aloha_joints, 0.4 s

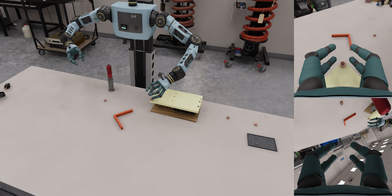R joints -12 70 2 116 116 -38 -116, 483 -231 259, 52 74 -42, -59 67 45, 35, tips 18 -26 131, 19 25 131, -19 25 131, -19 -25 131. L joints 2 63 -19 92 123 -35 16, 532 313 146, 62 -62 -47, -71 -71 0, 33, tips 18 25 131, 19 -25 131, -19 -25 131, -19 24 131. Torso joints 738. Base. Camera 1589 687 929, -76 -28 -59, -35 94 0
[0.033, 1.105, -0.327, 1.599, 2.146, -0.614, 0.274, 0.30, 0.018, 0.025, 0.131, 0.019, -0.025, 0.131, -0.019, -0.025, 0.131, -0.019, 0.024, 0.131, -0.216, 1.216, 0.033, 2.030, 2.022, -0.669, -2.026, 0.31, 0.018, -0.026, 0.131, 0.019, 0.025, 0.131, -0.019, 0.025, 0.131, -0.019, -0.025, 0.131, 0.738, 0.000, 0.000, 0.000]

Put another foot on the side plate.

[0.037, 1.123, -0.332, 1.629, 2.138, -0.603, 0.306, 0.30, 0.018, 0.025, 0.131, 0.019, -0.024, 0.131, -0.019, -0.025, 0.131, -0.019, 0.024, 0.131, -0.218, 1.216, 0.034, 2.030, 2.022, -0.669, -2.026, 0.31, 0.018, -0.025, 0.131, 0.019, 0.025, 0.131, -0.019, 0.025, 0.131, -0.019, -0.025, 0.131, 0.738, 0.000, 0.000, 0.000]
